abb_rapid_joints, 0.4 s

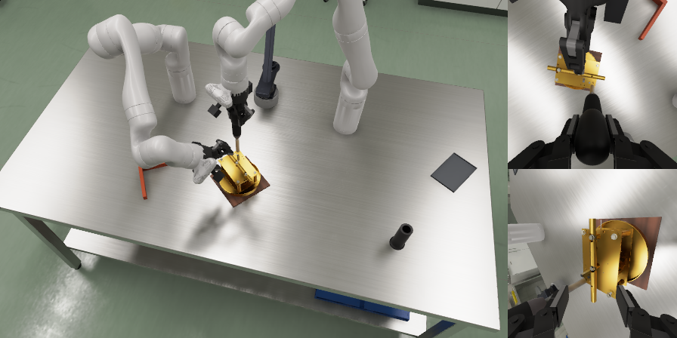R joints 3 52 -29 75 -13 80 29, 436 -42 159, -55 37 -75, 56 -50 -66, 60. L joints 61 22 22 85 -12 77 -8, 354 -12 288, -6 -4 -100, -49 -87 6, 34. Camera 1139 258 1235, -54 -15 -83, -25 97 -1
T_ROB_R: MoveAbsJ [2.8,52.1,-29.0,75.3,-13.1,79.5,29.0], vmax, fine, tool0;
T_ROB_R: g_MoveTo 60.3;
T_ROB_L: MoveAbsJ [61.1,21.6,21.5,84.7,-12.0,76.8,-8.3], vmax, fine, tool0;
T_ROB_L: g_MoveTo 33.9;

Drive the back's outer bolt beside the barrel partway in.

T_ROB_R: MoveAbsJ [2.8,52.0,-29.0,75.4,-13.1,79.5,28.9], vmax, fine, tool0;
T_ROB_L: MoveAbsJ [61.2,21.5,21.4,84.7,-11.7,76.8,-8.3], vmax, fine, tool0;
T_ROB_L: g_MoveTo 24.1;
